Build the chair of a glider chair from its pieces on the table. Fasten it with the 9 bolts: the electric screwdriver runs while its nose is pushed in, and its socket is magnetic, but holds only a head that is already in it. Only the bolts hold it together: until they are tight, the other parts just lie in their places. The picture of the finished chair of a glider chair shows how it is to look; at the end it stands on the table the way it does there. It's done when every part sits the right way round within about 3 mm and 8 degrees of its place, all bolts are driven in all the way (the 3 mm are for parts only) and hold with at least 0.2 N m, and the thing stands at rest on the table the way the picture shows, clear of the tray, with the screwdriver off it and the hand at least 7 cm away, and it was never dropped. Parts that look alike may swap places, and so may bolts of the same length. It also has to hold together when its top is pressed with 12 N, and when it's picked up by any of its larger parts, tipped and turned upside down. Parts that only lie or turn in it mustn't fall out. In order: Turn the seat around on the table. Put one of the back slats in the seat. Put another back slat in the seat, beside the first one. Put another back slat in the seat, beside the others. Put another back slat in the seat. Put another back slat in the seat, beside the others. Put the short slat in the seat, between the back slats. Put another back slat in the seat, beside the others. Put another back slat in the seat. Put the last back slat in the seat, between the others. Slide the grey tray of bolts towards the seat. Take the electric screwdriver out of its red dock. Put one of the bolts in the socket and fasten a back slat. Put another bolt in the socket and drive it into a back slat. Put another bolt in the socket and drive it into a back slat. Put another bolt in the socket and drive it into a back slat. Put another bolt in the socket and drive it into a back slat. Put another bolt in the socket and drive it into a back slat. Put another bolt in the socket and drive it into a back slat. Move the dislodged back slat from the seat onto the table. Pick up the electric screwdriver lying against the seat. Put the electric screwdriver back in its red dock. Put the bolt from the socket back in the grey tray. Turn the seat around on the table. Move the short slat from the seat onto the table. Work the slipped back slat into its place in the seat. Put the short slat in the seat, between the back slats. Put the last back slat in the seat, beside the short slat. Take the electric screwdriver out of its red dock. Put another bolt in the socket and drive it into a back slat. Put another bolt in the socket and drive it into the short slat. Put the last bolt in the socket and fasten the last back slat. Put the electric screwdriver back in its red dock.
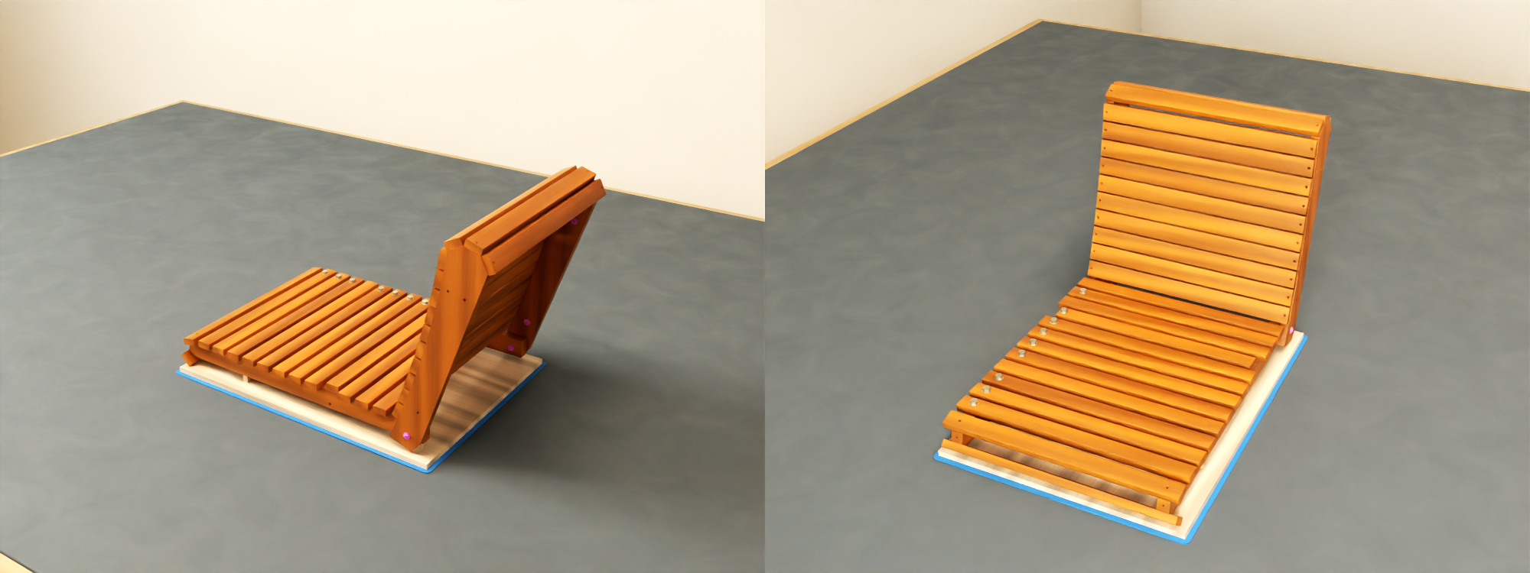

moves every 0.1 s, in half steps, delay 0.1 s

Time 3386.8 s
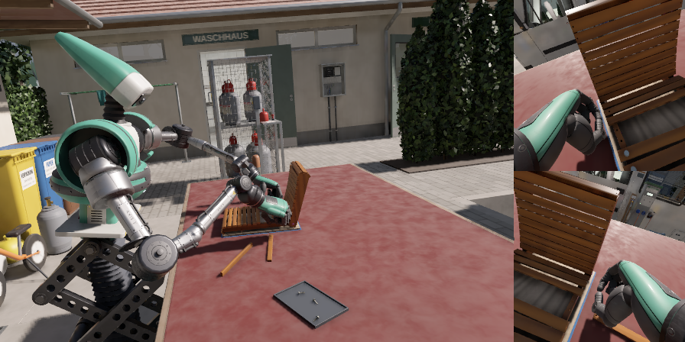C513 R511613525504593538600495501000t518538606i519553608m507543574r490540566l478539559e433593442 L509616583507592463400505494000t517459605i520451607m506455562r490457555l478458551e413544642

R500508512t500504500
R500504507t500504500
R501500503t500501499i500497499r500500499
Rt501504497i501495497m500500497r500500497l501500498
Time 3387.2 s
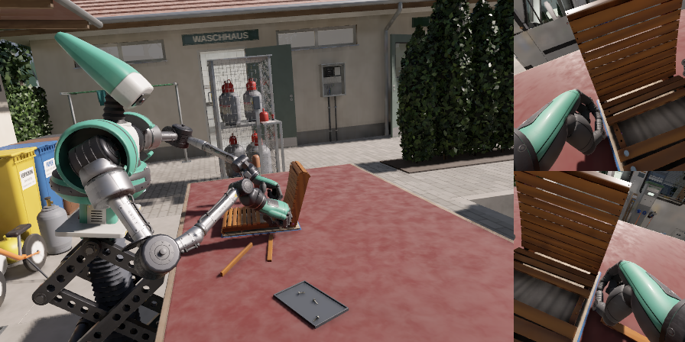C513 R512615528504592538600495501000t517540607i519552608m507543574r490540566l478539559e433594445 L509616583507592463400505494000t517459605i520451607m506455562r490457555l478458551e413544642

Ri501494497
Ri501495497m500500497r500500497l501501497
Rm500500497r500500497
Rm500500497r500500497l501500498
